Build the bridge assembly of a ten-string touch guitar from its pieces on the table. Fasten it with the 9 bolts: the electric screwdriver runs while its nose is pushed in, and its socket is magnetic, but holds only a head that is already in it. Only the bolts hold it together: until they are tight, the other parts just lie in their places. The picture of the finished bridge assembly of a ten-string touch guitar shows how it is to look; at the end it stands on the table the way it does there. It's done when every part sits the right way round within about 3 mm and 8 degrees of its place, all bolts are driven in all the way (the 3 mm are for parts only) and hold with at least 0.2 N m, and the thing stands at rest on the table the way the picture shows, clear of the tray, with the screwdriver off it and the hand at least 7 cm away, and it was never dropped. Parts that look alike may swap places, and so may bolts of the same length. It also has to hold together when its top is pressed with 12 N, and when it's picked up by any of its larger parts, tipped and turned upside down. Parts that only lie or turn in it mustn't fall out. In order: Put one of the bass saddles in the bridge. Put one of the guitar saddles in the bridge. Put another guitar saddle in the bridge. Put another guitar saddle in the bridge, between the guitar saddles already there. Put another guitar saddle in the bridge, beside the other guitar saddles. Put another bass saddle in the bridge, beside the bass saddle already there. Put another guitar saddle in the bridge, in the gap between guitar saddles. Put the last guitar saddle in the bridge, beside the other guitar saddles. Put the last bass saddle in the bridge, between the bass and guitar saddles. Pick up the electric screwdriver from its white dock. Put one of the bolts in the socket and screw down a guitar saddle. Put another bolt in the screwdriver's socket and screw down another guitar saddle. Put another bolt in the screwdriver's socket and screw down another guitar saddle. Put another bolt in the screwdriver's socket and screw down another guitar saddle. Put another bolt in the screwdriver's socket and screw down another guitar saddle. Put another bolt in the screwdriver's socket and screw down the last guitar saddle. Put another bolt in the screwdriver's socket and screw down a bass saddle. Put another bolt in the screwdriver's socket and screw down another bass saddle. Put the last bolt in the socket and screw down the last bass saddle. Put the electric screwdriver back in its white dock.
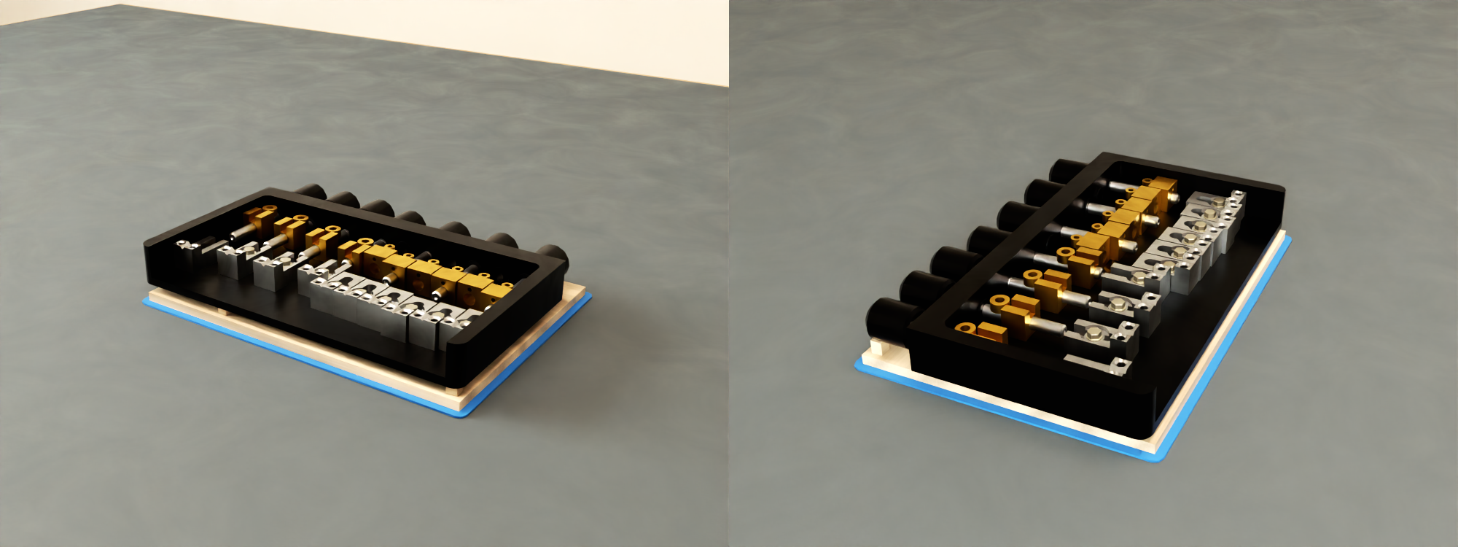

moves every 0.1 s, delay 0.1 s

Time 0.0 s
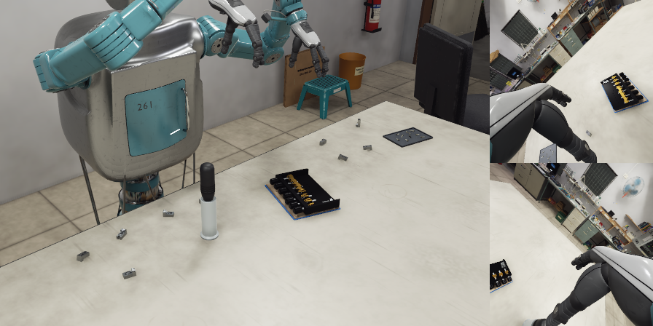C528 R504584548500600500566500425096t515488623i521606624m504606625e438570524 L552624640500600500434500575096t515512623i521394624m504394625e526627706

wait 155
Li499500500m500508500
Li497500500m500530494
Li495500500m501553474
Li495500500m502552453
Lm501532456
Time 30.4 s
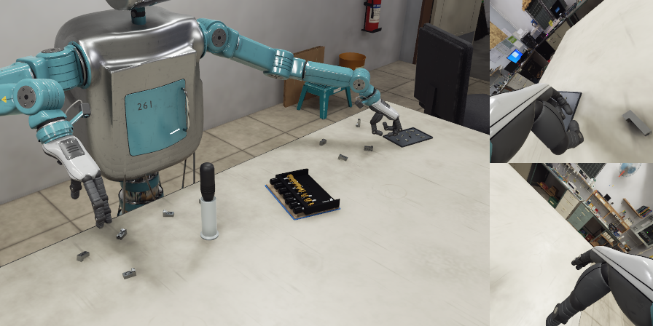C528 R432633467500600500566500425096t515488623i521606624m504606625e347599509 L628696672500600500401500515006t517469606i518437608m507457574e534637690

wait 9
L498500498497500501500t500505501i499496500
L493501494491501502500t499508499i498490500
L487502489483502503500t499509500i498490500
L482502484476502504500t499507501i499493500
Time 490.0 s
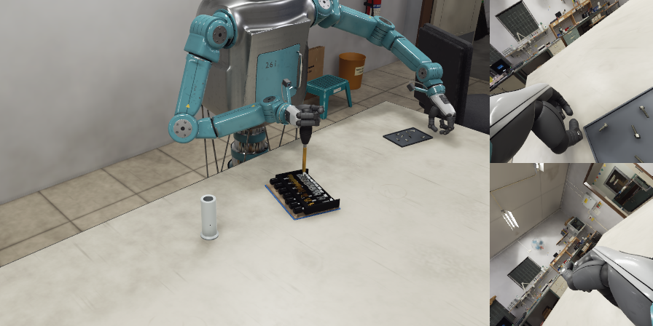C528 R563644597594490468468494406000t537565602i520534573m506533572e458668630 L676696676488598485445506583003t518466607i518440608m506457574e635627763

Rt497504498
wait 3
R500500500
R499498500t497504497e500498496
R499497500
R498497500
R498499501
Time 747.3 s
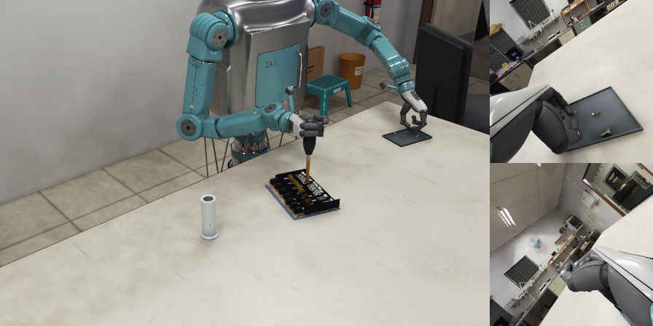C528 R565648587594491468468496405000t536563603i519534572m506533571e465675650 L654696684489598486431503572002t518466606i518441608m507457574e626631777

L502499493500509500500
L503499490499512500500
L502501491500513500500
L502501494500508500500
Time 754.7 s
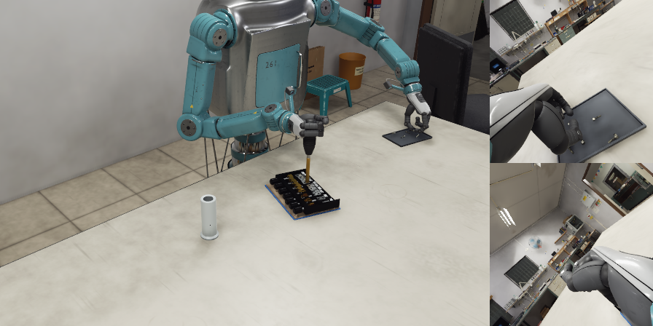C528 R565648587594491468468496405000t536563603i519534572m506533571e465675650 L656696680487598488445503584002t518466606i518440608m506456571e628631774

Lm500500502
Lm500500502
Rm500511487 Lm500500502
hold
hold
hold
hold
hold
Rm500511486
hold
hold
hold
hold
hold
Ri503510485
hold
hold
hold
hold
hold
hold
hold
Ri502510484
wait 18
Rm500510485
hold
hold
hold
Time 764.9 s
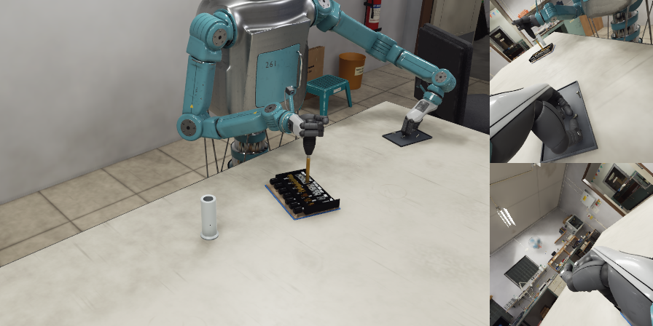C528 R565648587594491468468496405000t536563603i519534572m505534571e465675650 L653701685491598516573495568002t518466606i518441607m506456574e634638745

L500506502i500499501
Lt500497499i500502500m500500499
Lt500494498i500505499m500500497
Lt500493497i501506498
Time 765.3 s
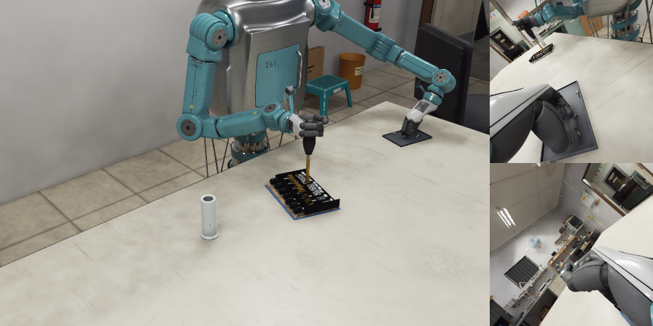C528 R565648587594491468468496405000t536563603i519534572m505534571e465675650 L653702685491598515573496568000t518464605i519442606m506456574e634638745

Li501505499m500500497
Lt500496498m500500497
Lt500497499i500503499m500500497
R500500500 Li500504499m500500497
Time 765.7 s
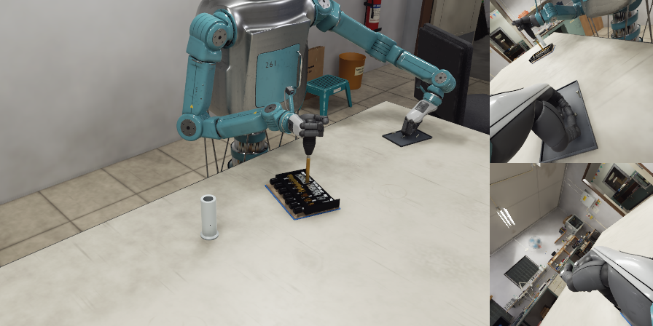C528 R565648587594491468468496405000t536563603i519534572m505534571e465675650 L653702685491598515573496568000t518459603i519446605m506456570e634638745

Lt500497499m500500497
Rm500510485 Li501505499m500500497
Lt501496499m500500497
Lm500500497
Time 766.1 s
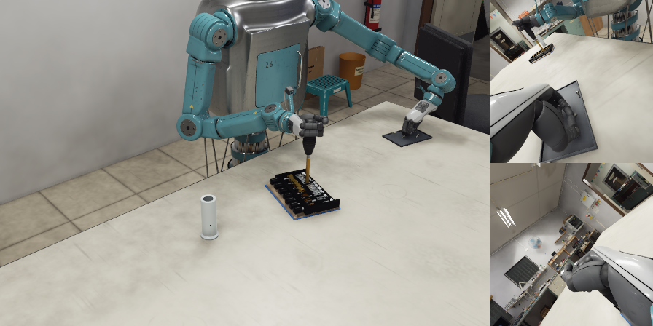C528 R565648587594491468468496405000t536563603i519534572m505533571e465675650 L653702685491598515573496568000t518459604i519446606m507456566e634638745

L500504502i501505498m500499498
L499502502m500499498
L499499502
L500496502t500495498
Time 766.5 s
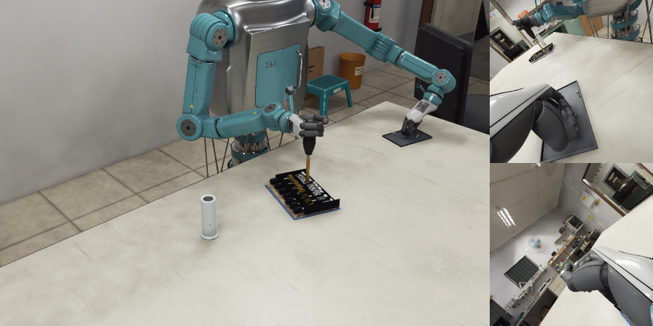C528 R565648587594491468468496405000t536563603i519534572m505533571e465675650 L653702685491598516573495568000t518459604i520446606m507455563e634638745

Rm500511486 L500492500i500506498
Ri502510485 L500489499e503493503
L500490500i501506497
L500494500t501494497
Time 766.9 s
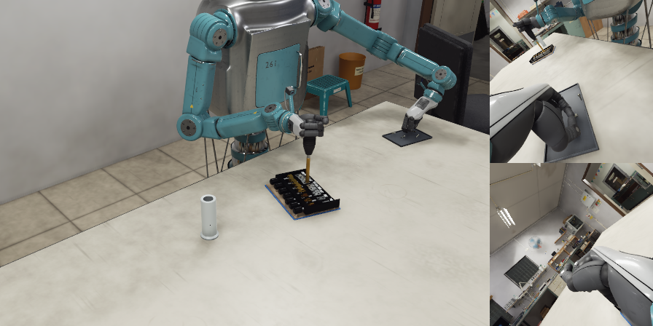C528 R565648587594491468468496405000t536563603i519534572m505533571e465675650 L654698685492598516573495568000t518460605i519447607m507455563e635637746

hold
hold
hold
hold
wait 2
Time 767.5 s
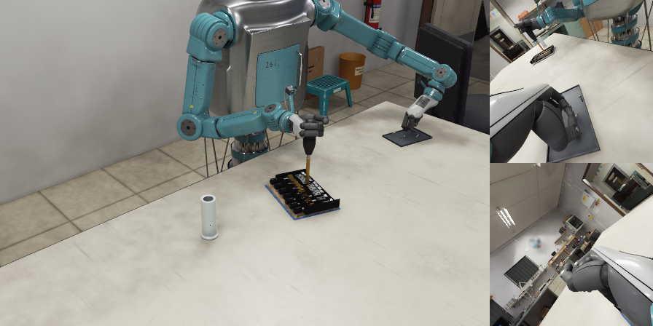C528 R565648587594491468468496405000t536563603i519534572m505533571e465675650 L653697685492598516573495568000t518459605i520447607m507455563e635636747

hold
R500499500 L500500497500498500500
R500498500 L502499490500494500500
R500497500 L503498481500489500500
R500494500 L502497472500485500500
R500492501 L501495468500482500500
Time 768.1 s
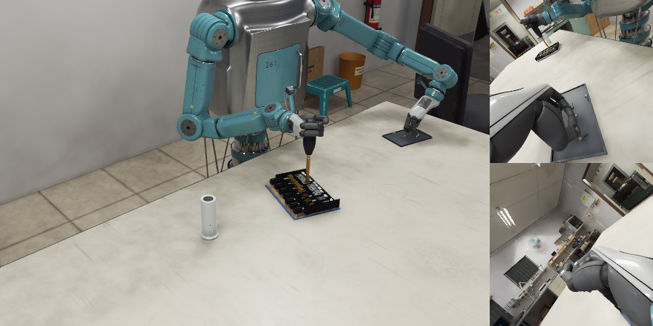C528 R565647587594491468468496405000t536563603i519534572m505533571e465675650 L654697681490598516567495574000t518459605i520447607m507455563e635636745

R500490501 L500493466500481500500
R501486501 L498493467500480500500
R503483502501499500500 L495494469501481502500
R506482503502498499500 L494494472501482504500
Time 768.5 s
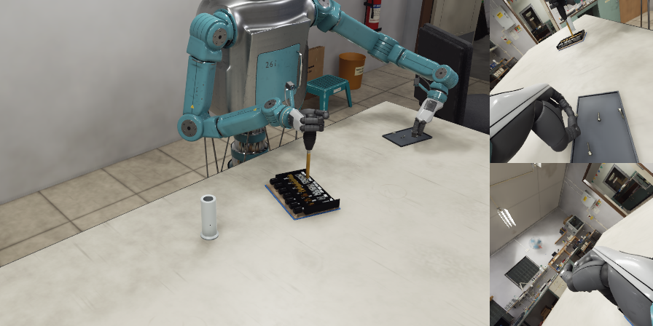C528 R565643587594491468468496405000t536563603i519534572m505533571e466675649 L654694667486598513544495589000t518459605i520447607m507455563e635638740

R508482504503498498500e510500489 L493494475502483507500
R510481504504498498500 L493494478503484510500
R511483505505498498500 L492495480503485511500
R512484506505497498500 L492494481502485512500i501506496
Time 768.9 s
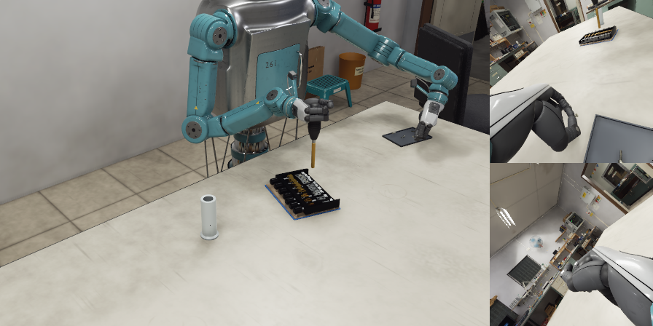C528 R568635588595489470470501405000t536563603i519534572m505533571e470675645 L650692656473596512521494598000t518459605i520447607m507455563e634639734

R514485507504497497500e516499491 L491493482501486512500
R515485507504497497500e516497486 L489494483501486512500
R516487507505497498500e517497485 L488495483501485512500
R516489508505497498500e519498490 L487494484500485513500
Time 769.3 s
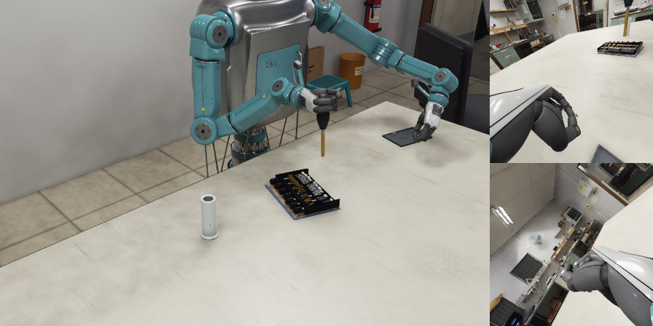C528 R574629591595486473474508404000t536563603i519534572m505533571e477674641 L646689648454589506501493600000t518459605i520447607m507455563e633640730

R517490509504497498500 L487494486499486513500
R517490509504498498500 L486494488498486512500e498505508
R518491509505497497500 L484493489498485512500
R518493509505497497500m501511487e519498502 L483493491498485512500
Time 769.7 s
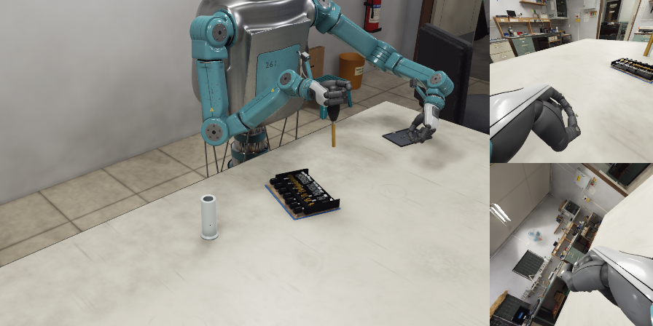C528 R581624595596484476479515404000t536563603i519534572m505533571e486674639 L639686642438579494481492598000t518459605i520447607m507455563e632642731

R518494509505497497500 L483493491497486512500
R518494510504497497500 L483493492496486512500
R519496510504497498500 L481494493495485512500
R518497510505498498500e517497504 L480494495495485512500
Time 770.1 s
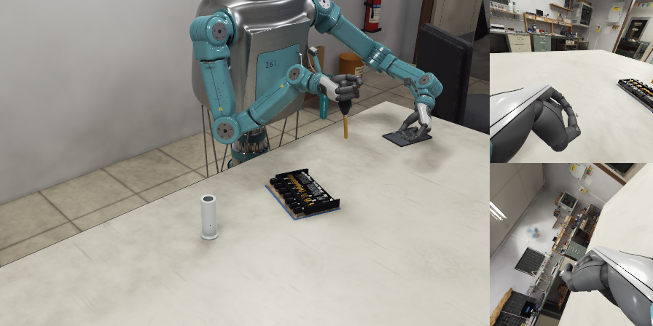C528 R589622599596480479484523404000t536563603i519534572m506534571e494673641 L631683637429566477462490592000t518459605i520447607m507455563e629646737

R518498509505498498500m500511486 L480493497495486512500
R519498509505497497500e513495496 L479493499494486512500
R519498510505497497500e512494489 L478494501494485511500
R518499510504497498500e511494487 L477494502493485511500
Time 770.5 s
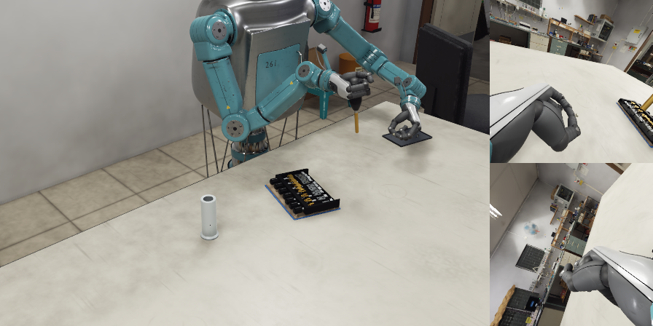C528 R597621603596477482489530405000t536563603i519534572m506534571e501671642 L623679635425551457445489583000t518459605i520447607m507455563e626650745

R519500510504497498500e511493488 L476494503492486510500
R520501509505497498500e512492488 L478494504493487510500
R519501509505497498500e512492488 L480491503494489508500
R517501509504498498500e511492489 L485490500495492506500
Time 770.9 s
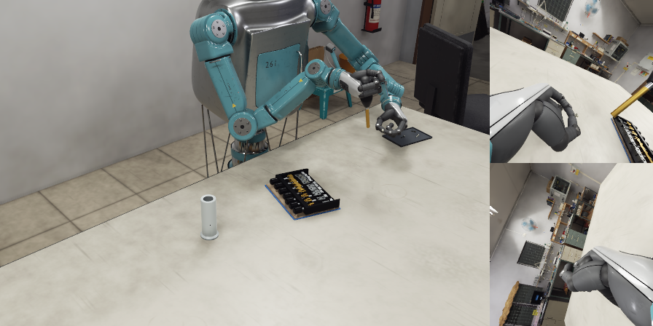C528 R606621607595474484494536407000t536563603i519534572m506534571e506668637 L613676635430535437430487570000t518459605i520447607m507455563e619654754

R514501507503498498500e509493492 L492490497497495503500
R510501505503498499500e506495495 L496492496
Ri503510484
hold
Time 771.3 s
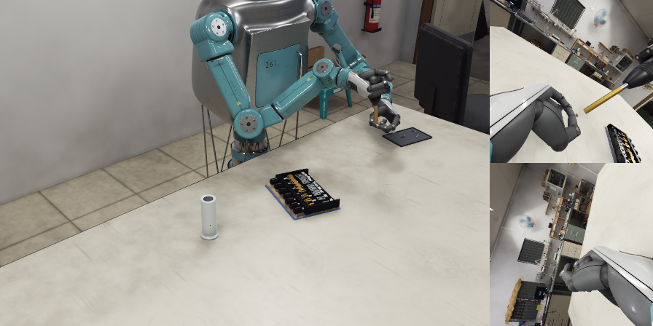C528 R612621610595471486498541409000t536563603i519534572m506534571e509666634 L609672634434528430425487565000t518459605i520447607m507455563e613660756

R500499500 L500499501
hold
Ri502510484
hold
